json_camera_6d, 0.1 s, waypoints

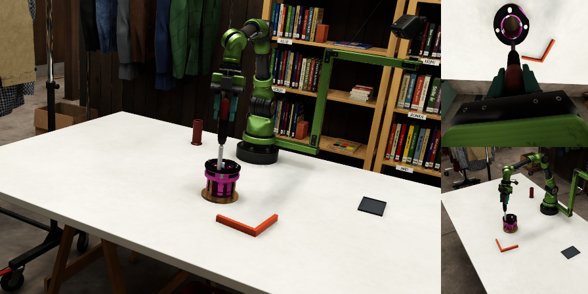R 11 -90 1381, -13 98 12, 98 15 -15, 35. Camera 633, 9 -94 -32
{"arm": {"position": [0.011, -0.090, 1.381], "rotation": [0.161, -0.103, 0.982, 0.979, 0.146, -0.145], "gripper": 0.035}}

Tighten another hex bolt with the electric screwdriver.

{"arm": {"position": [0.010, -0.083, 1.384], "rotation": [0.160, -0.096, 0.982, 0.979, 0.145, -0.145], "gripper": 0.000}}
